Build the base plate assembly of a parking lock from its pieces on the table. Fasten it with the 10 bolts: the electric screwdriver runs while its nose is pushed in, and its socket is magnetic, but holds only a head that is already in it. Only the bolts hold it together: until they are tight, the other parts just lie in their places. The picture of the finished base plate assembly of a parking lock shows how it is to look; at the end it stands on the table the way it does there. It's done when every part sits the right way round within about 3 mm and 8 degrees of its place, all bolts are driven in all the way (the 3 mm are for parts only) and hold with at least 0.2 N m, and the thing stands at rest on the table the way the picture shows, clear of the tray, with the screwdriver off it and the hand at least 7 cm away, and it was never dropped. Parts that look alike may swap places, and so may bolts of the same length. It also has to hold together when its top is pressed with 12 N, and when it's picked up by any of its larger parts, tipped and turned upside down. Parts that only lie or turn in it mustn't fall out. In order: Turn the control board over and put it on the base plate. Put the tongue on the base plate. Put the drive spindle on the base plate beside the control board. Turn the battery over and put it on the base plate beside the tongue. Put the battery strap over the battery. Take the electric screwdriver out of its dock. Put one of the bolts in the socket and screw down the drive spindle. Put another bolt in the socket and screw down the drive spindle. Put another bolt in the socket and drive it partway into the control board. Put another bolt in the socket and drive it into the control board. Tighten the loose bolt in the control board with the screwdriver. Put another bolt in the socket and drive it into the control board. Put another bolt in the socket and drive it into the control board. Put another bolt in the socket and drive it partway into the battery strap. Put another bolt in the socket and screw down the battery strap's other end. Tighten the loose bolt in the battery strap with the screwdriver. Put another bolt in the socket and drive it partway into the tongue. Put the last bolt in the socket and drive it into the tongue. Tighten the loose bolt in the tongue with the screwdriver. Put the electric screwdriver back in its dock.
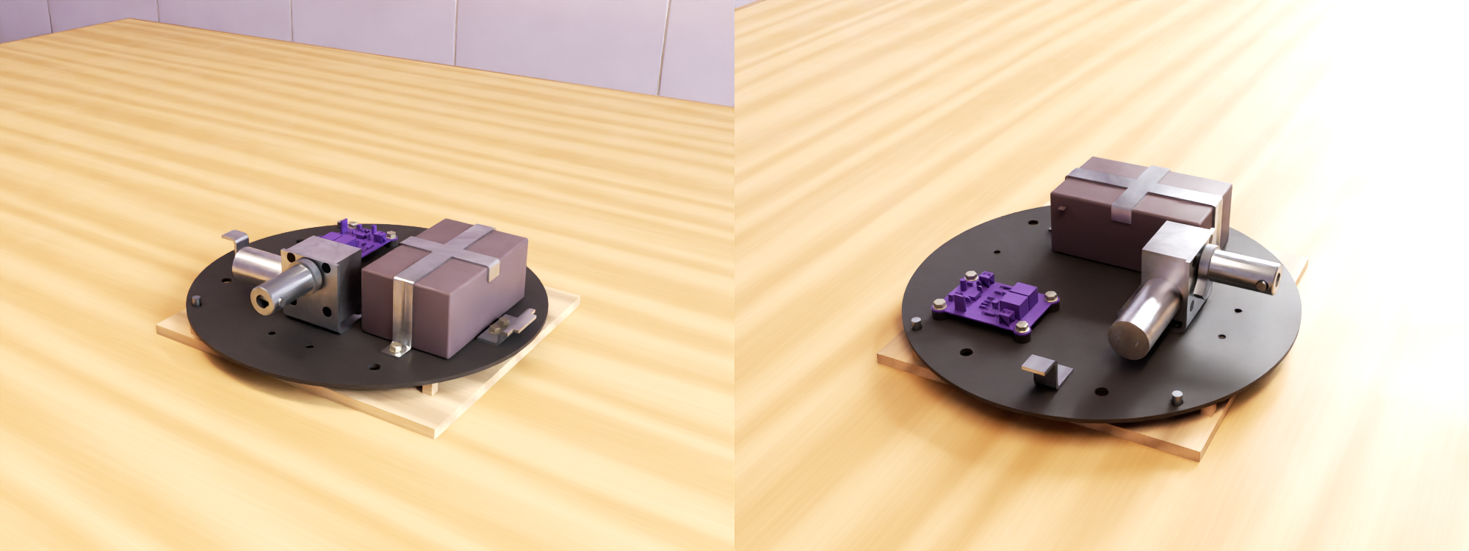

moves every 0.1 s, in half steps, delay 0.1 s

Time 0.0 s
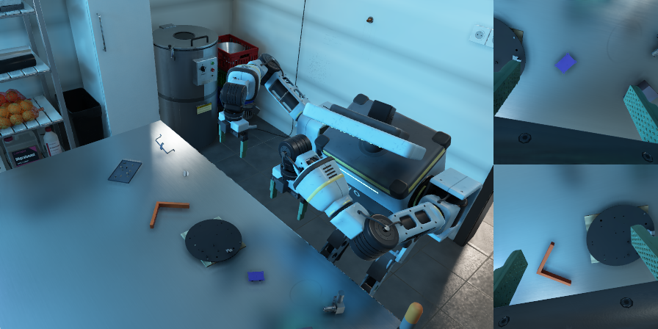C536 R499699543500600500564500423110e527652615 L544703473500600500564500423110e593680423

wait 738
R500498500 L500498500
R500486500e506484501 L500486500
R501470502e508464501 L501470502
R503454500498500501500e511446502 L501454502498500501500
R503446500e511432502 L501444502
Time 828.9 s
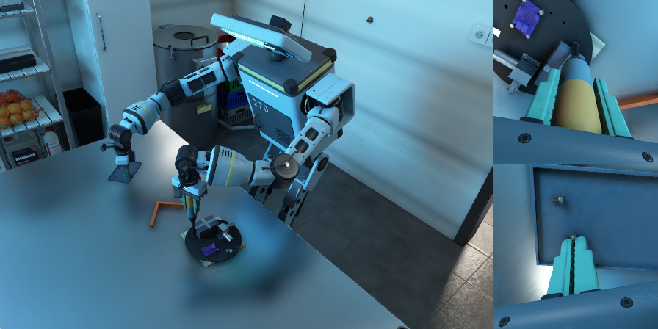C536 R384773586500600500488500599002e430698645 L466735499503600502413501550034e541692503

hold
hold
hold
hold
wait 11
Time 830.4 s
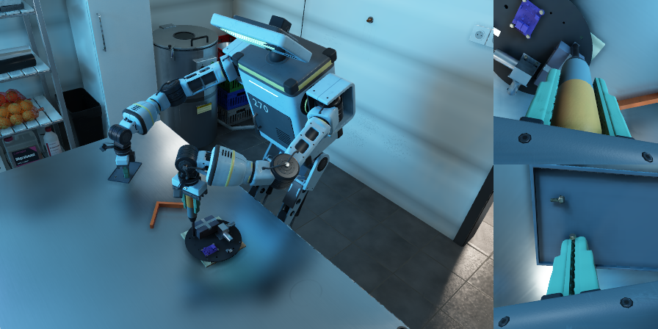C536 R384773586500600500488500599002e430698644 L466735499503600502413501550034e541692503

hold
hold
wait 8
R500502500 L500512500
R500496500 L500508500
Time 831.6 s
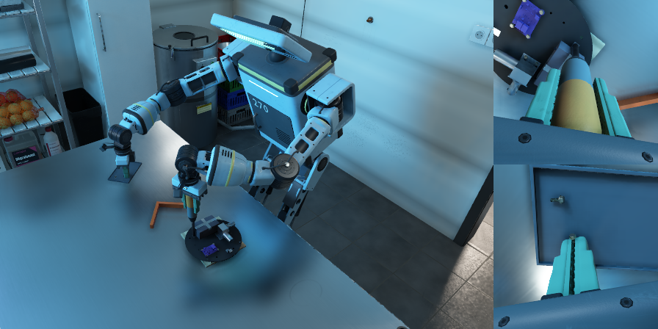C536 R384773586500600500488500599002e430698644 L466735499503600502413501550034e541692503

R500486500 L500504500
R500462497499504498500 L501494502
R508448494498514497500 L500484500
R519454486493534490500e487482520 L502470499
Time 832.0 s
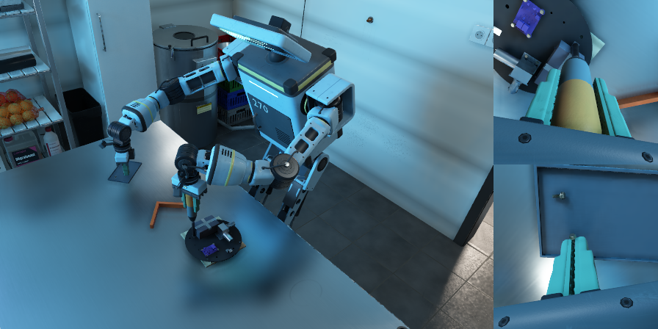C536 R384767586501600500490500600002e429697646 L466734499503600502413501550034e541692503

R533468478489552486500 L500448497
R544484472489568478500 L497434500e494450489
R550492467488578474500 L496420501500498500500e495428486
R552498466490582470500 L500416503500494500500e496426488
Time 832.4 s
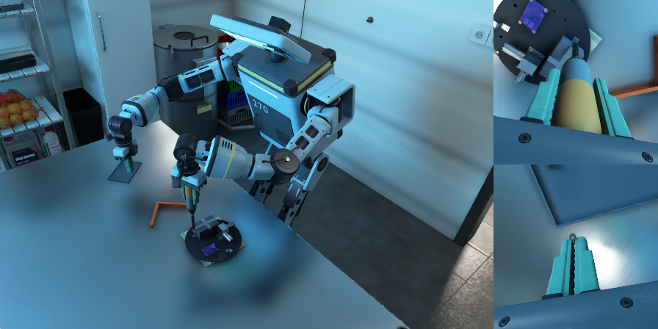C536 R391761581509599491525506597002e427695650 L466724499503600502414501550034e540686501

R549496465492582466500 L500424510499484498500e497432492
R550494467495580464500 L494444522499462498500e496436498
R553496470498580461500 L490468533499440498500e494450502
R552492469500578457500 L485484539499422498500
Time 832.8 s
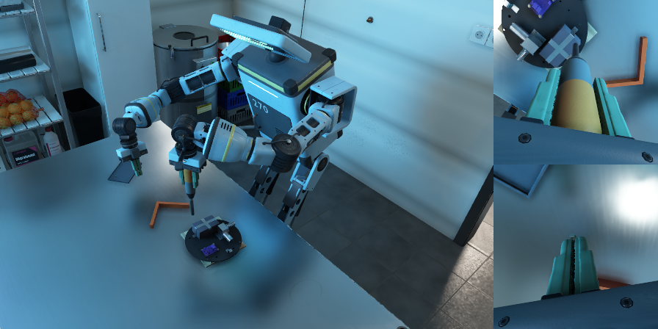C536 R403760573524593474581495558002e428700653 L465708502503600502405502531034e539671500

R552492469502576453500 L483496543499412498500
R549492468505572451500 L484500545497410500500e482500513
R547492469509570448500 L484500545497410500500
R548490467510570447500 L484498545499408498500
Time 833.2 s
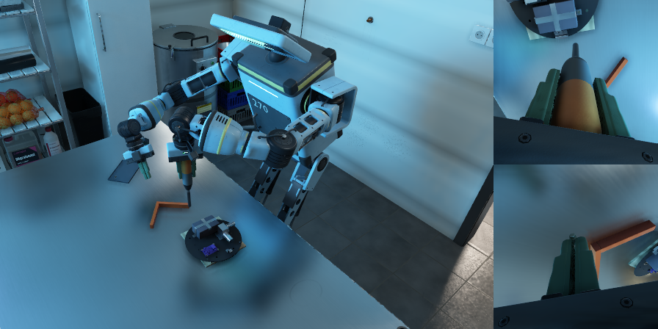C536 R414758566537584459593463506002e431705656 L462707511502600502406503467034e536669502

R550492467513566445500 L485500546499408498500
R549492465515562441500 L485498544497408500500e482500513
R549494465516560438500e511524502 L487498545497408500500e482490513
R549492468519558436500 L485496546499408498500e482480513
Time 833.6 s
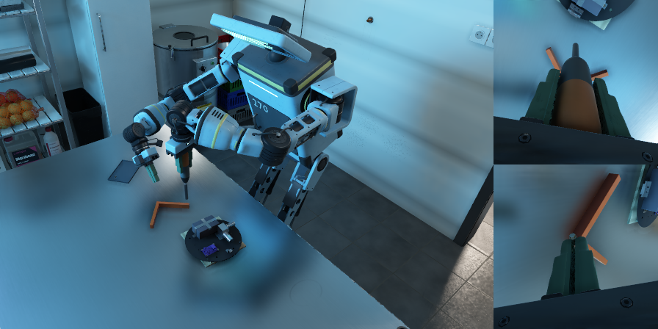C536 R424756558547570446560430461002e434710656 L458707521502600501448502414034e532669505

R548490471521554434500 L483494548500410500500
R550490470523550430500 L484496545500408500500
R550490470524548429500 L485496546498410501500e480498520
R548490471526544428500 L485496544497412500500
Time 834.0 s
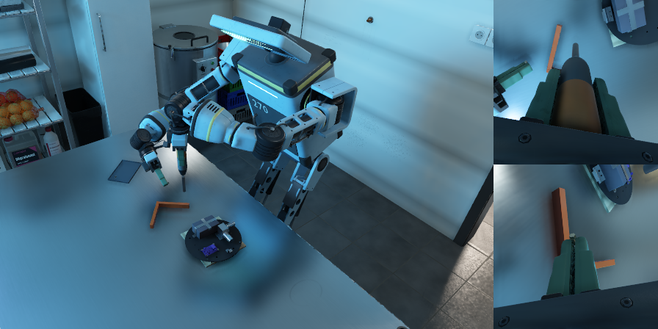C536 R435754552555554436500423436002e437716656 L455707531501600502514501401034e528667509

R547488472527540427500 L487496540500422500500
R546490471529534426500 L492500529500442500500
R547488469529530426500e519520488 L495498516500462500500
R547488469529526426500 L498498507
